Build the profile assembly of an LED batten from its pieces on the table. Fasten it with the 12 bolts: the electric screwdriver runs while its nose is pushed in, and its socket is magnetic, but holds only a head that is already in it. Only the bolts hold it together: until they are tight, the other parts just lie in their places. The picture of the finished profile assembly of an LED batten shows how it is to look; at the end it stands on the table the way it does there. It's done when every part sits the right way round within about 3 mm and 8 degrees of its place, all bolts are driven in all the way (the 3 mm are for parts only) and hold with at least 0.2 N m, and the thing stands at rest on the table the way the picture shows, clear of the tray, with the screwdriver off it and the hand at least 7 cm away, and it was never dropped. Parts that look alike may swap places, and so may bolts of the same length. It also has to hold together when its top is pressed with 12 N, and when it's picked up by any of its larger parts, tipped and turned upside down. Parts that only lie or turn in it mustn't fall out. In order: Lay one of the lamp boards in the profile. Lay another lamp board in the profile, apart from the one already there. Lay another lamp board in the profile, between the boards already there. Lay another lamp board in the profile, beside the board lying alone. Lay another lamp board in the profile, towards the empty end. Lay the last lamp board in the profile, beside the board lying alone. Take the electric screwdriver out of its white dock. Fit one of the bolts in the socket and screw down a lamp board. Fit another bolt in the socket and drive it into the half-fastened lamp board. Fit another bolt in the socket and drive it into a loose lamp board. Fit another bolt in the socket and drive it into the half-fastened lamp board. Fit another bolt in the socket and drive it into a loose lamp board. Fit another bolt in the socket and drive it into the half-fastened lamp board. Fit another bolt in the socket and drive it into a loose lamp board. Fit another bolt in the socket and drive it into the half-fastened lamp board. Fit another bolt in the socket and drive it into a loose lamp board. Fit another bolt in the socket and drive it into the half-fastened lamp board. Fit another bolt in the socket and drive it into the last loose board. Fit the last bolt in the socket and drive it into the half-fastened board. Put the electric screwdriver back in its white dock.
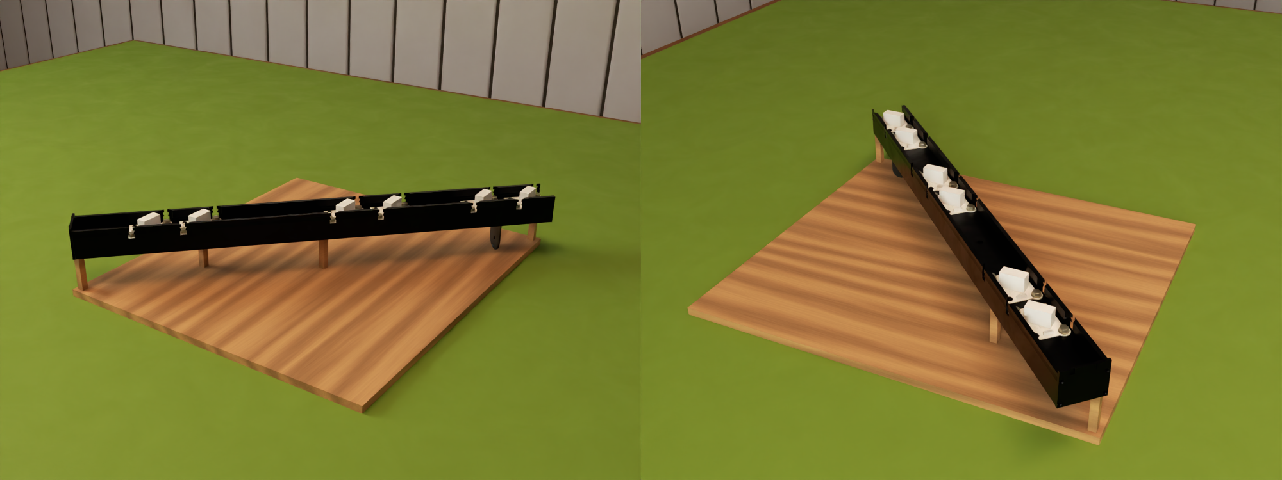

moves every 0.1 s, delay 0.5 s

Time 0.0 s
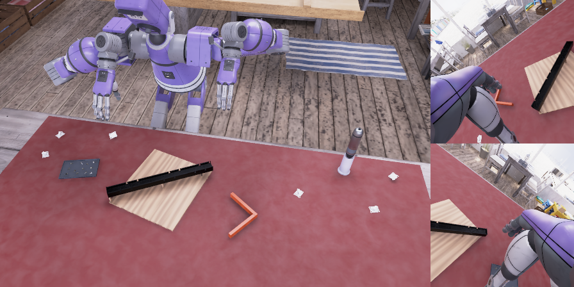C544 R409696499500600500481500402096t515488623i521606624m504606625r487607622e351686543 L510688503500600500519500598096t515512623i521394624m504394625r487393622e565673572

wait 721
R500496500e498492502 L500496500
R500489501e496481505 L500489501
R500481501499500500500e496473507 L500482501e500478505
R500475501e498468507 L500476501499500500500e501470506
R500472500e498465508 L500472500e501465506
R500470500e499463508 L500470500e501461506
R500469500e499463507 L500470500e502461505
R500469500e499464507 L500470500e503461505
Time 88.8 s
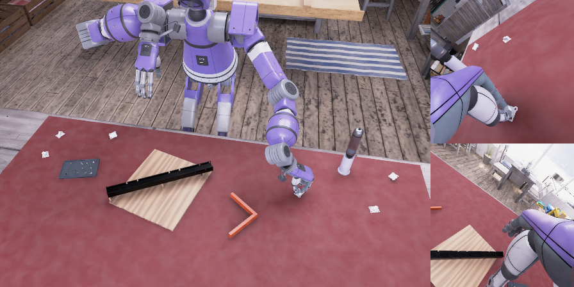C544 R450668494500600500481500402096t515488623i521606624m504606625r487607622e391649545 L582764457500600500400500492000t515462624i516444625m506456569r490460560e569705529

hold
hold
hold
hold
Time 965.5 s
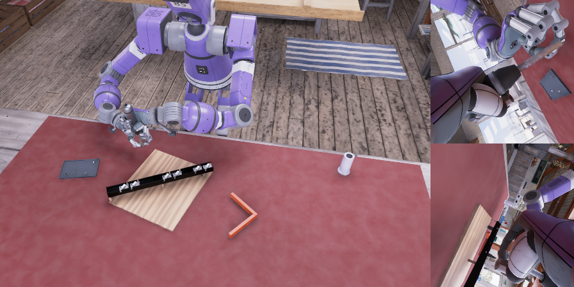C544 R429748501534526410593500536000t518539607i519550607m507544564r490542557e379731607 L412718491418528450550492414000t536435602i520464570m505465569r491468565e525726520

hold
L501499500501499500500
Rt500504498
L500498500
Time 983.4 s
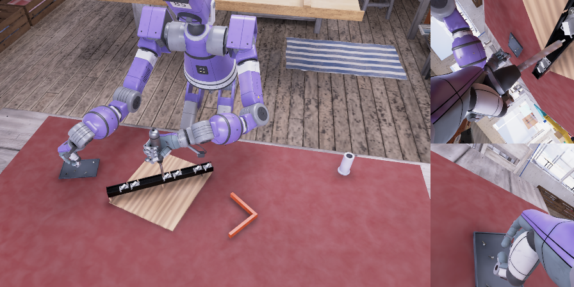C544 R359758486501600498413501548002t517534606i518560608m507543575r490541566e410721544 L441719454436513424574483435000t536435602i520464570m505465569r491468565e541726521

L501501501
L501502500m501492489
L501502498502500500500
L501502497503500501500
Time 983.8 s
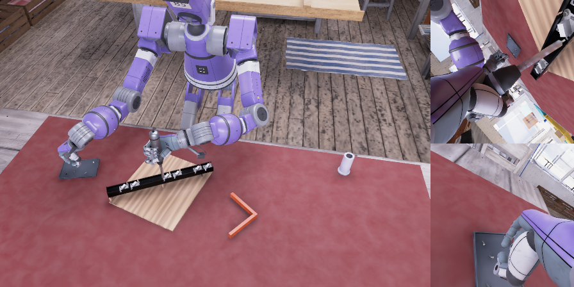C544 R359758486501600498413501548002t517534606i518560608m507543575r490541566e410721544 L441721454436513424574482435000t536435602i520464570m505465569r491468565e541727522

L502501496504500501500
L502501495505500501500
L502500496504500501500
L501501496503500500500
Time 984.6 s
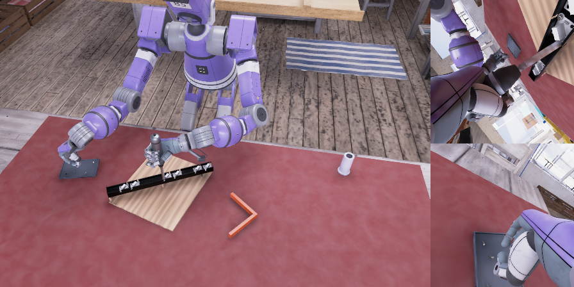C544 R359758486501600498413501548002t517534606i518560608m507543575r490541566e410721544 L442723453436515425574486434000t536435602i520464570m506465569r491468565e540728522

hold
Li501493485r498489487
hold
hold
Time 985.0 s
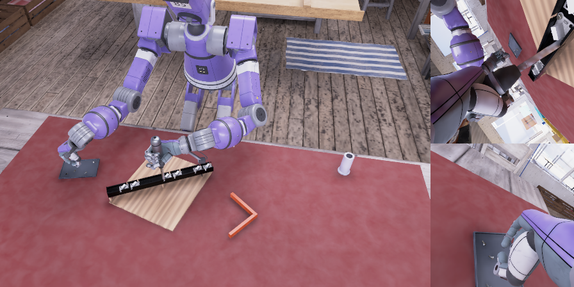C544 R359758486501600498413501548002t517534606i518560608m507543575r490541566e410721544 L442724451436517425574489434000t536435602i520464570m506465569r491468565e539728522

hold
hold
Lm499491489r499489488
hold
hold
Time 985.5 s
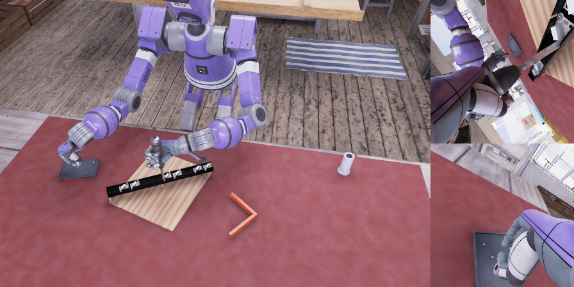C544 R359758486501600498413501548002t517534606i518560608m507543575r490541566e410722544 L442724451436517425574489434000t536435602i519464570m506465569r490468564e539728522

hold
Lr500489488
Lm500492489
hold
hold
Lm501491489
hold
Li502493486
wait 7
Lr499489487
Lm500491490
hold
hold
hold
L500501500
L500504500m499492489
L499507500500501500500
L499507499
hold
hold
Lm500492489
Lr499489488
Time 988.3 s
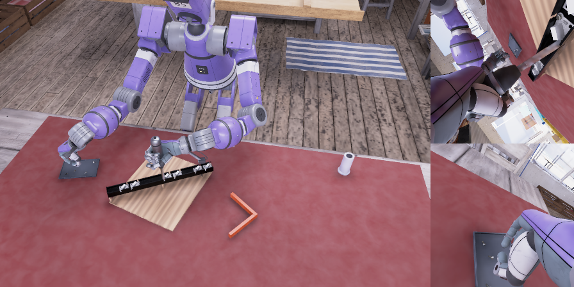C544 R359758486501600498413501548002t517534606i518560608m507543575r490541566e410721544 L442724451436517425574489434000t536435602i520464570m505465569r491468565e539728522

Lt498494497
hold
Lm501492489
hold
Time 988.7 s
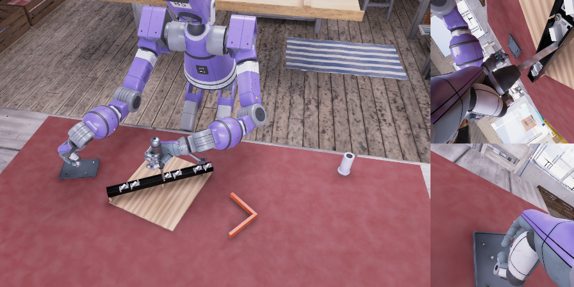C544 R359758486501600498413501548002t517534606i518560608m507543575r490541566e410721544 L442725451435518426574489433000t536435602i520464570m505465569r491468565e539727522

hold
hold
hold
hold
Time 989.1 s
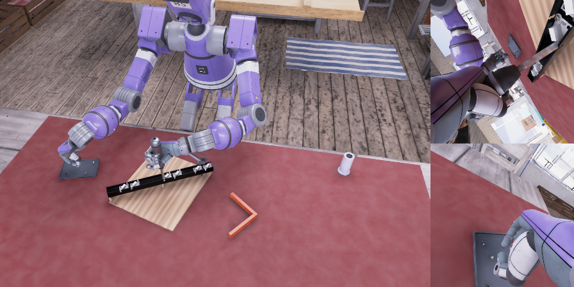C544 R359758486501600498413501548002t517534606i518560608m507543575r490541566e410722544 L442725451435518426574489433000t536435602i520464570m505465569r491468565e539727522

hold
Le488512509
Ri500501500
R499503499500498500500
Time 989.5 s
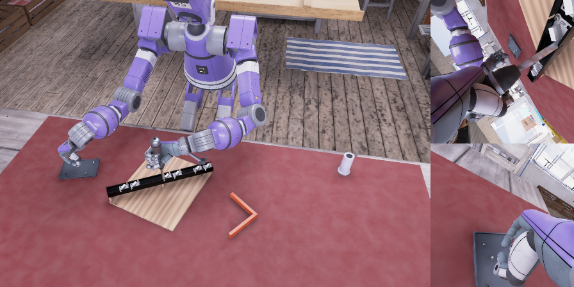C544 R359758486501600498413501548002t517534606i518560608m507543575r490541566e410721544 L442725451435518426574489433000t536435602i520464570m506465569r491468565e539728522

R500505499500496500500 Lr499489487
R500506499500496500500 L500504500
R499506499500496500500
R499506499500496500500
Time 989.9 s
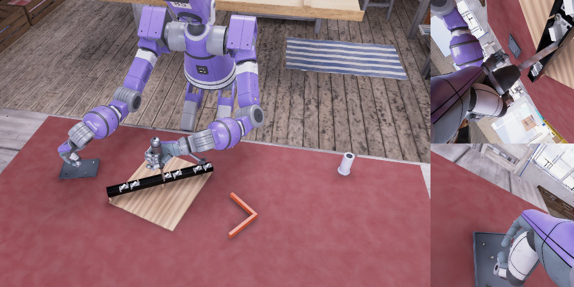C544 R359758486501600498413501548002t517534606i518560608m507543575r490541566e410721544 L442725451435517426573490433000t536435602i520464570m506465569r491468565e536729523

R499506499500496500500
R499506499500496500500 L500504500
R499506498500496500500 Lm500491490
R500506499500496500500 Lt498494496
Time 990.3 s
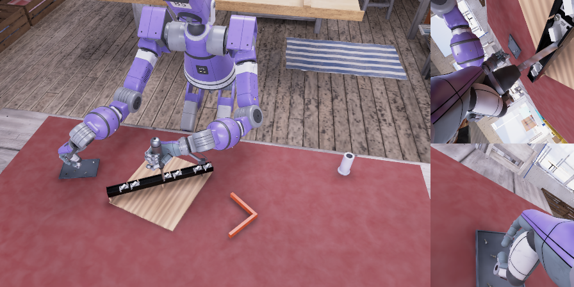C544 R359760485501600498410501544003t517534606i518561608m507543575r490541566e410723544 L442725451435517426573489433000t536435602i520464570m506465569r491468565e536730523

R500506499500496500500 L500504499
R500505499500496500500
R500505499500497500500 L500504500
R499506499500498500500
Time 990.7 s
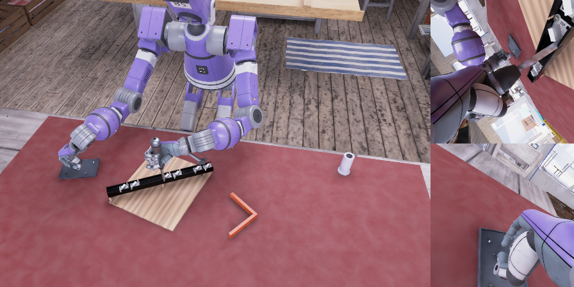C544 R359763485501600498408501538003t517534606i518561608m507543575r490541566e410725546 L442725451435517426573489433000t536435602i520464570m506465569r491468565e536730523

R499506500
R500506500 Lm500492489
R500505500 L499504500
R500503500
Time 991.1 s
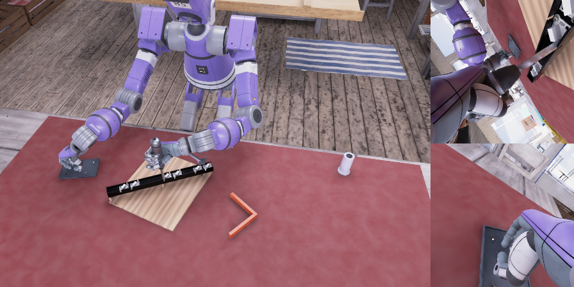C544 R359765485501600499405501533003t517534606i518561608m507543575r490541566e410726547 L442725451435518426573489433000t536435602i520464570m506465569r491468565e536730523

R500503500
hold
R500502499500499500500
R500502499 Lr499489488
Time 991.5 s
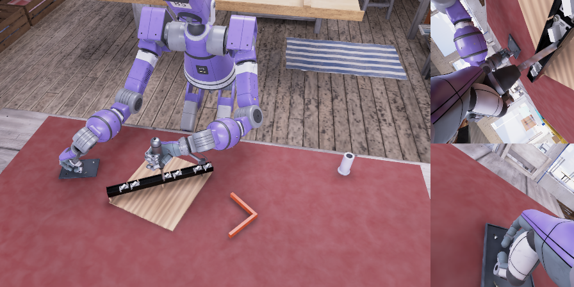C544 R358768485501600499405501532003t517534606i518561608m507543575r490541566e410727548 L442725451435517426574489433000t536435602i520464570m505465569r491469564e536730524

R500503500
hold
R500500500 L500505499
hold
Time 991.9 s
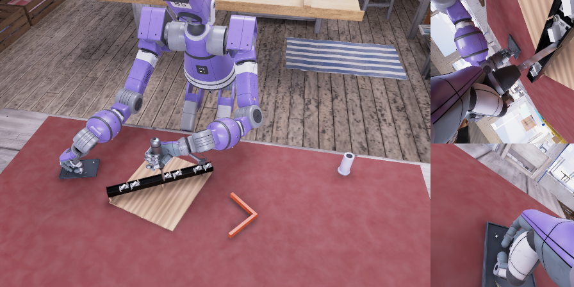C544 R358769485501600499405501531003t517534606i518561608m507543575r490541566e410727548 L442725451435518426574489433000t536435602i520464570m505465569r491469564e536730524

L500504500
hold
hold
hold
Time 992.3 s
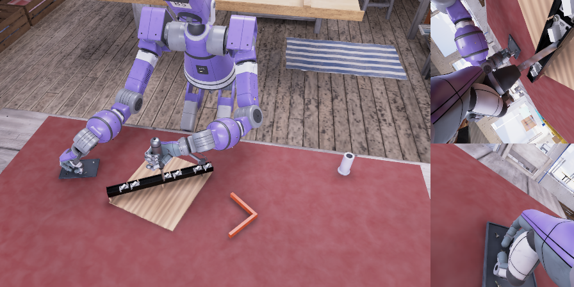C544 R358769485501600498405501531003t517534606i518560608m507543575r490541566e410727548 L442725451435517426573489433000t536435602i520464570m505465569r491468565e535730524

hold
Rt500505500i500495500
hold
Ri500495500 Lt498495497
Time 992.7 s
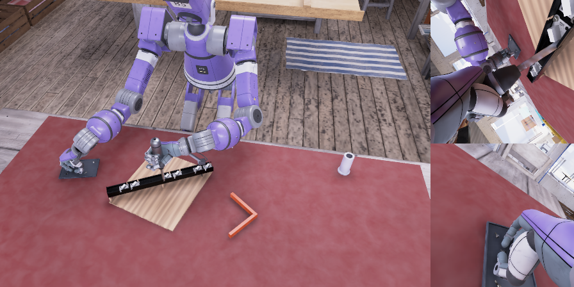C544 R358769485501600499405501531003t517534606i518561608m507543575r490541566e410727548 L442725451435518426574489433000t536435602i520464570m505465569r491468565e536730524

Ri500495500
Ri500495500
Rt500501501
Rt500503500
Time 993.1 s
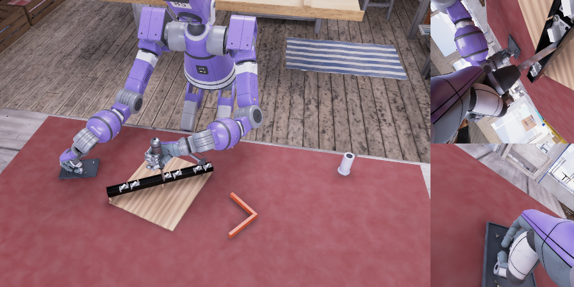C544 R358769485501600499405501531000t517536606i518558608m507543575r490541566e410727548 L442725451435518426574489433000t536435602i520464570m505465569r491468565e536730524

Rt500500499i500499499
R501500500t501502498i501496498m500501498r500500498
R500498500t501503498i501496497m500500497r500500497
R500495499m500500497r500500497
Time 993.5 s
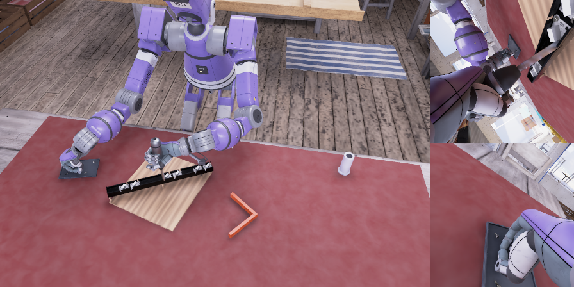C544 R358769485501600499405501531000t517539606i519552608m507543575r490541566e410727548 L442725451435518426574489433000t536435602i520464570m505465569r491468565e536730524

R500492499m500500497r500500497
R500490501m500500497r500500497
R501487504m500500497r500500497
R501484505m500500497r500500497
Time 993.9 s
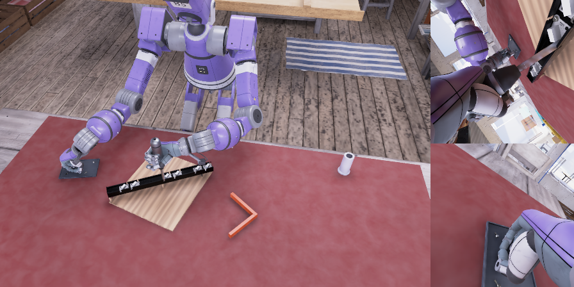C544 R359769485501600499405501531000t518539606i519552608m507544573r490541565e410727548 L442726451435518426574489433000t536435602i520464570m505465569r491468565e536730524

R501483504m500500497
R500486502m500500497r500501498
R500494501m500501498
R500499500m500501498r500501499 Lr500489488
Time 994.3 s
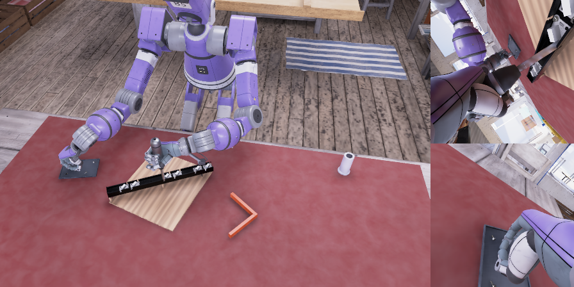C544 R359765485501600498405501531000t518539606i519552608m507543570r490541561e410727548 L442726451435518426574489433000t536435602i520464570m505465569r491468565e536730524

Rr500501499
hold
hold
hold
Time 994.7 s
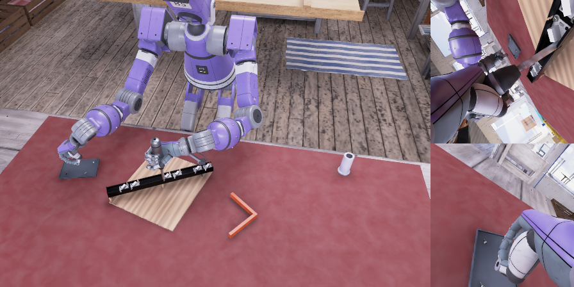C544 R359758487501600498405501531000t518539606i519552608m507544566r490541558e409728549 L442725451435518426574489433000t536435602i520464570m505465569r491468565e536730524

hold
hold
Lr499489488
hold
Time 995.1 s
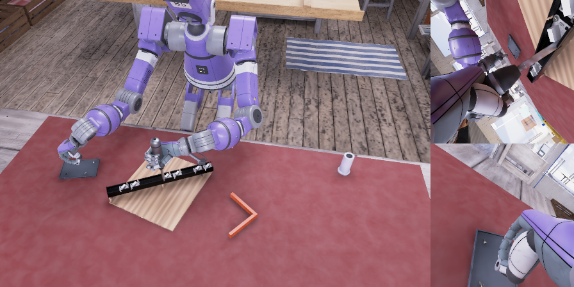C544 R359758487501600499405501531000t518539606i519552608m507545564r490542557e409727549 L442725451435518426574489433000t536435602i520464570m505465569r491468565e536730524

hold
hold
R501499499501497500500 L500502500
R503496499501493499500 L500498501
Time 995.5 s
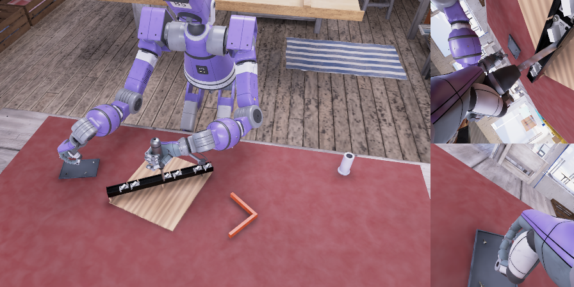C544 R359758487501600499405501531000t518539606i519552608m507545564r490542557e409727549 L442725451435518426574489433000t536435602i520464570m505465569r491468565e536730524

R506492500502486499500 L497497504497500497500
R509488502503479500500i501496498 L491500507493500492500i502492486
R511486503504475500500 L488501509491500490500
R512486502504473500500 L488502510491500489500
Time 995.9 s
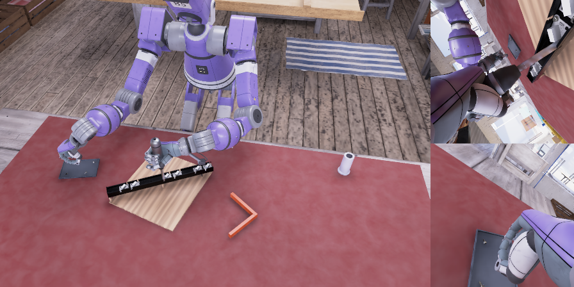C544 R359758487501600499405501530000t518539606i519552608m507545564r490542557e409727548 L442725451435518426574489433000t536435602i520464570m505465569r491468565e536730524

R513487502504473500500 L487503509492500488500
R514487502504473501500 L486503509492500488500
R515489503504472501500 L487504509491500488500
R515492504504472502500 L488504509491500488500r499489487
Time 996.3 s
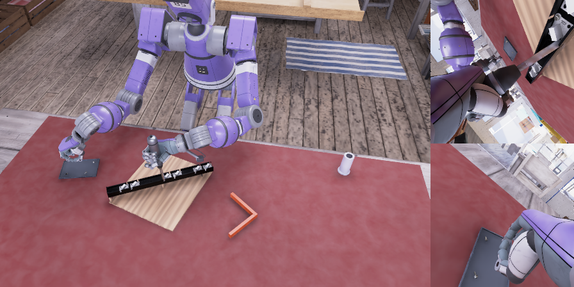C544 R362754487501600503400501505000t518539606i520552608m507545564r490542557e409731552 L439725453436517425572479434000t536435602i520464570m505465569r491468565e536729523

R516495503504473502500e490505515 L491501506494500492500
R518496503504473502500 L496497503
R519497503503473502500 L500490500502500502500
R520499504503473503500 L503482498505500506500
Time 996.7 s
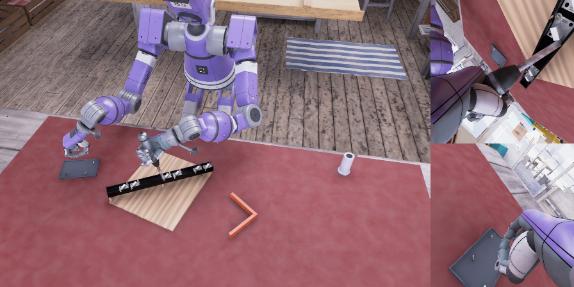C544 R368748488497600509407500464000t518539606i520551608m507545564r490542557e407735557 L434727457440518422567458438000t536435602i520464570m505465569r491468565e534727521

R520501505502473503500 L502476498507500508500
R520501505502472503500 L500473501507499508500
R520501505501473503500 L496471512508498510500
R520502505501472503500 L492468526510497514500
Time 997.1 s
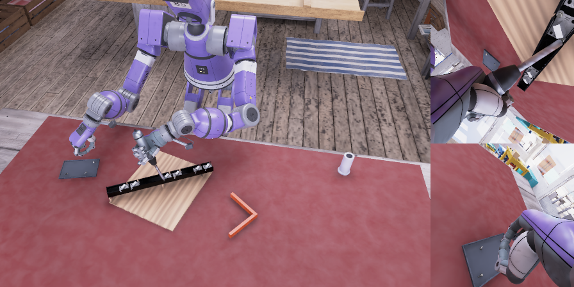C544 R376746490488599512430500429000t518539606i520551608m507545564r490542557e403737564 L431727459441518421563448442000t536435602i520464570m505465569r491468565e532726520

R520502505501473504500 L489479536511497515500
R519501506500473504500 L488495541512497514500e501521517
R520501506500473505500 L491503531509498510500
R521501506499473506500 L496502514
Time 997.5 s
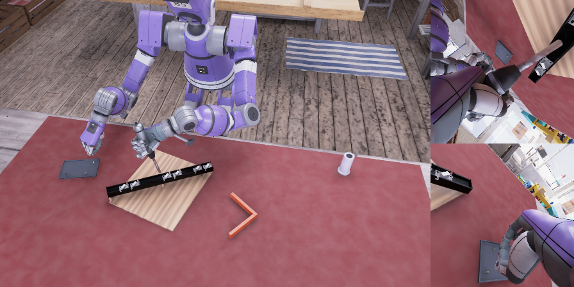C544 R384746492478597508466500406000t518539606i520551608m507545564r490542557e400740571 L431716460440518422569462438000t536435602i520464570m505465569r491468565e532724519

R519501505498474506500
R519502505497474507500
R519502505496475508500
R519503506494475509500
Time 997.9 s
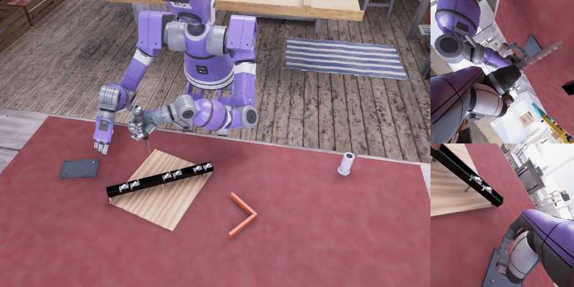C544 R393746494470595498508500400000t518539606i520551608m507545564r490542557e396741578 L427710475440518422577488438000t536435602i520464570m505465569r491468565e531730524

R518502506493474509500
R517501506492475509500
R516502507490476508500
R517503507488476508500 Lr498489487
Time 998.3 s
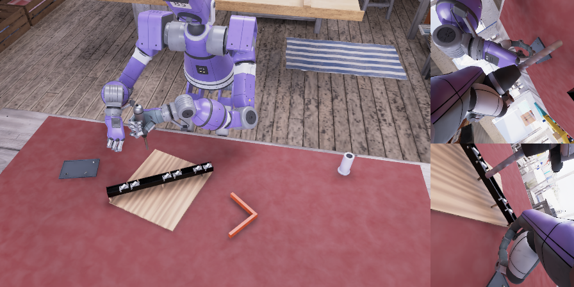C544 R401747495463591481546500411000t518539606i520551608m507545564r490542557e392740585 L426710477440517422578490438000t536435602i520464570m505465569r491468565e531733526

R516503507486477508500
R515503507486478507500e492493525 Li501493486
R515503506485478506500 Lr499489487
R515504505483478505500
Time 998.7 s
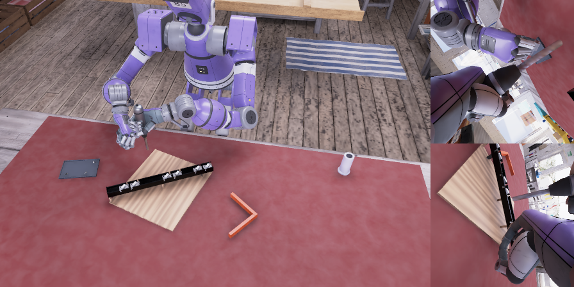C544 R409747497463582456576500435000t518539606i520551608m507545564r490542557e387738593 L426710477440517422578490438000t536435602i520464570m505465569r491468565e531733526

R514504505482478504500
R513503505482478502500e483480510 Lm500491490
R512503504483479501500
R510504503484482500500
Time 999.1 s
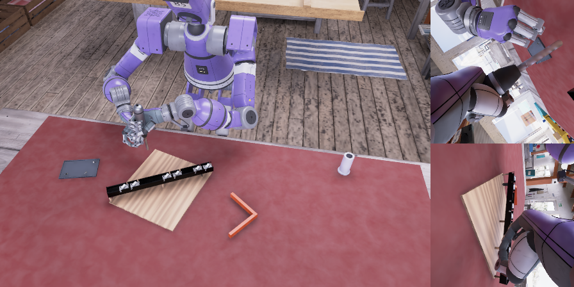C544 R417748499474566429594500466000t518539606i520551608m507545564r490542557e383735604 L426710477440517422578490438000t536435602i520464570m505465569r490468565e531733526

R508502502486485499500 L501507501505499503500
R507501502490489498500 L502519503511499508500
R504500501494493499500 L504527501513499511500t497495498
L506529497513500511500
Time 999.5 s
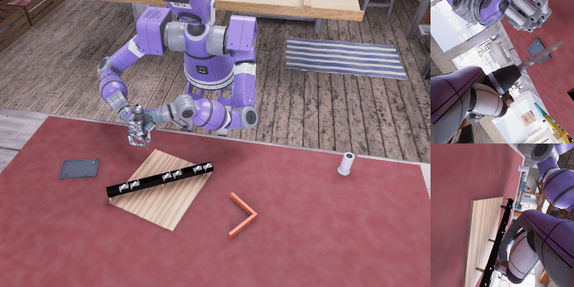C544 R424748501499543410600500499000t518539606i520551608m507545564r490542557e377728611 L426710477440517422578490438000t536435602i520464570m505465569r491468565e531733526

L505525495512500508500
L504517495509500506500t498495497r500489487
L503510497505500503500i502493486
L501504499502500501500
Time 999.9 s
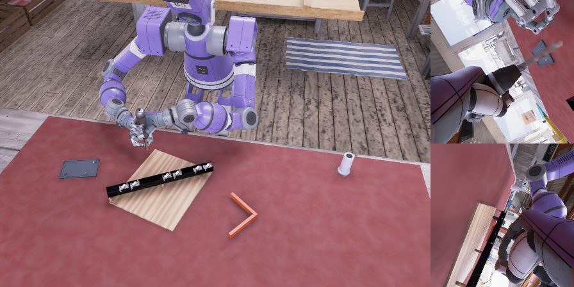C544 R428749501517527405598500518000t518539606i520551608m507545564r490542557e380732613 L427716478439520424578503438000t536435602i520464570m505465569r491468565e531736529

L500500500m500492489
Ri500497498
hold
Lt498495496
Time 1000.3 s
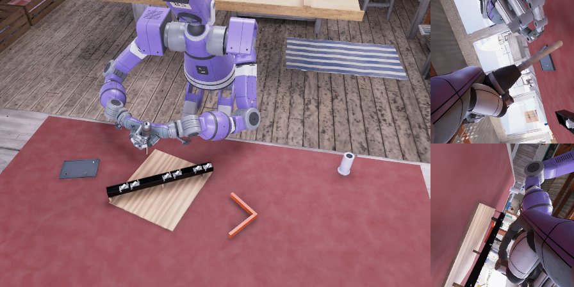C544 R428749501519526405598500519000t518539606i520551608m507545564r490542557e381733613 L429726476436524427577522440000t536435603i519464570m505465569r491468565e535740534

Rt501504498
hold
Lt498495497r499489487
hold
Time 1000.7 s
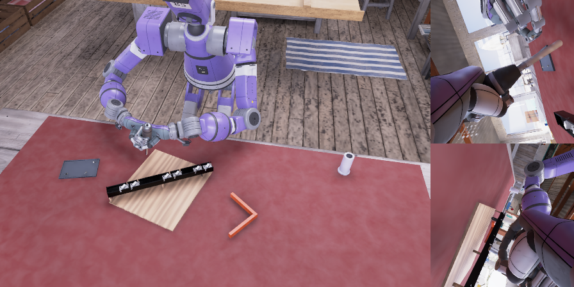C544 R428749501519526405598500519000t518539606i520551608m507545564r490542557e381733613 L429726476436523427577523440000t536435602i520464570m505465569r491468565e535741535

hold
hold
hold
Lt498495498
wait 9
Lt498494496r498489488
hold
hold
hold
Li502493485
hold
Lr499489488
hold
hold
hold
L499497502500502499500r500489488
L498494504498503497500
L495489508495506495500
L491484512493509494500
L488480514491511494500
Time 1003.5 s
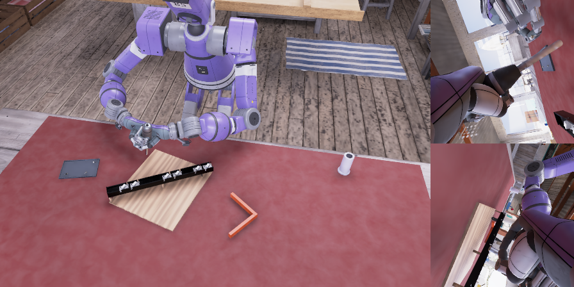C544 R428749501519526405598500519000t518539606i519551608m507545564r490542557e381733613 L429726476436523427577522440000t536435602i520464570m505465569r491468565e535741534

L487479514489513493500
L487479515489514494500
L487481516491514495500
L488487515495515497500
